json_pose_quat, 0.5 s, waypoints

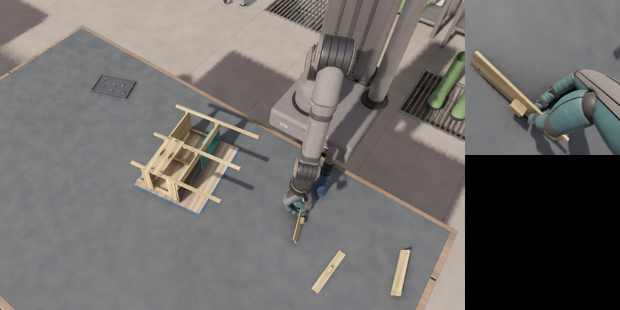R 360 147 19, -17 55 -82, 24 -78 -57, 0, tips 13 34 103, 17 46 104, 3 47 104. Base. Camera 980 308 1138, -49 -33 -81, -58 82 1
{"arm": {"position": [0.360, 0.147, 0.019], "rotation": [0.297, -0.943, -0.140, 0.044], "gripper": 0.000, "thumb": [0.013, 0.034, 0.103], "index": [0.017, 0.046, 0.104], "middle": [0.003, 0.047, 0.104]}, "base": [0.000, 0.000, 0.000]}

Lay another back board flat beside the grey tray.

{"arm": {"position": [0.362, 0.144, 0.017], "rotation": [0.387, -0.910, -0.136, 0.057], "thumb": [0.014, 0.041, 0.101], "index": [0.017, 0.041, 0.103], "middle": [0.003, 0.046, 0.104]}, "base": [0.000, 0.001, 0.000]}
